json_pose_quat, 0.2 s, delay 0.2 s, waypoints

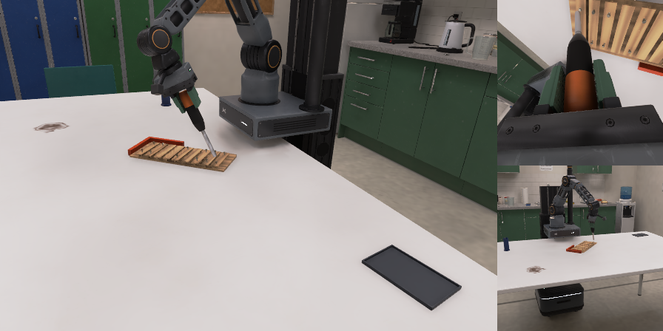R 403 222 190, -44 12 -89, 75 -51 -43, 33. Base. Camera 726 1208 469, -42 -81 -41, -89 45 3
{"arm": {"position": [0.403, 0.222, 0.190], "rotation": [0.160, -0.852, -0.469, 0.168], "gripper": 0.033}, "base": [0.000, 0.000, 0.000]}

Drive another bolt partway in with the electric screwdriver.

{"arm": {"position": [0.386, 0.232, 0.210], "rotation": [0.074, -0.886, -0.440, 0.123], "gripper": 0.000}}
